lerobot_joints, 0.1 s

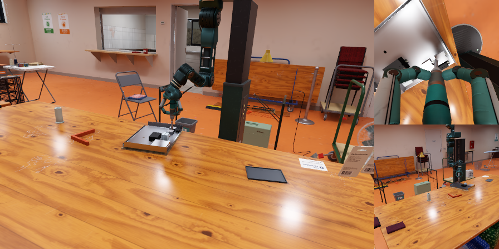R joints -86 -7 120 -29 -86 -140, 154 280 118, 2 -5 -100, -77 -64 2, 24, tips 0 -21 136, 17 10 136, -17 10 136. Torso joints 750. Base. Camera -408 1351 494, 38 -86 -34, -91 -42 5
{"j1.pos": -86.3, "j2.pos": -7.2, "j3.pos": 119.7, "j4.pos": -28.7, "j5.pos": -85.6, "j6.pos": -139.7, "grip.pos": 16, "thumb_x.pos": 0.0, "thumb_y.pos": -20.6, "thumb_z.pos": 136.0, "index_x.pos": 17.4, "index_y.pos": 10.1, "index_z.pos": 136.3, "middle_x.pos": -17.0, "middle_y.pos": 9.8, "middle_z.pos": 136.1, "t1.pos": 750.1, "forward.pos": 0.0, "left.pos": 0.0, "turn_left.pos": 0.0}

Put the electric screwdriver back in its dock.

{"j1.pos": -86.2, "j2.pos": -7.2, "j3.pos": 120.5, "j4.pos": -28.7, "j5.pos": -86.1, "j6.pos": -140.2, "grip.pos": 6, "thumb_x.pos": 0.0, "thumb_y.pos": -6.7, "thumb_z.pos": 126.8, "index_x.pos": -2.6, "index_y.pos": -0.9, "index_z.pos": 119.3, "middle_x.pos": 2.0, "middle_y.pos": -5.2, "middle_z.pos": 118.9, "t1.pos": 750.3, "forward.pos": -0.2, "left.pos": 0.0, "turn_left.pos": 0.0}
